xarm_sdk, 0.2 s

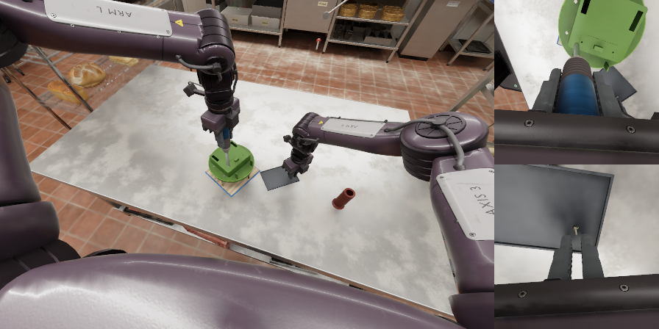R 562 -106 30, 0 0 -100, 66 -75 0, 10. L 495 146 277, 0 0 -100, 93 -36 0, 34. Base. Head 10 55. Camera 129 13 695, 56 10 -82, 17 -98 0
right.set_servo_cartesian([562.4, -106.2, 30.1, 179.9, 0.2, 41.1])
right.set_gripper_position(77)
left.set_servo_cartesian([494.9, 146.2, 277.2, -179.9, 0.0, 68.9])
left.set_gripper_position(261)
base.move(0.0, 0.0, 0.0)
head.move(10.0, 54.9)

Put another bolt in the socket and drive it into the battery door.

right.set_servo_cartesian([561.7, -107.2, 20.3, 179.9, 0.1, 41.1])
left.set_servo_cartesian([495.0, 146.3, 278.1, -179.9, 0.0, 68.9])
left.set_gripper_position(0)
head.move(9.8, 54.9)
